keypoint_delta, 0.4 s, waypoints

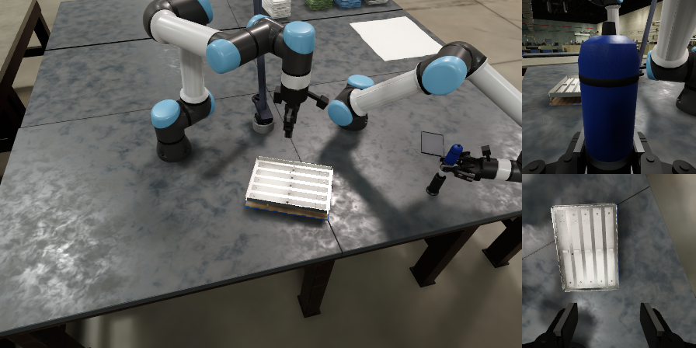R 90 675 803, -1 100 1, -24 1 -97, 62. L 681 921 878, -96 10 27, 27 0 96, 37. Camera 1076, 0 74 67, 100 0 0

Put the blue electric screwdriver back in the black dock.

R500500500500500500500500500 L500512500497500490503500509
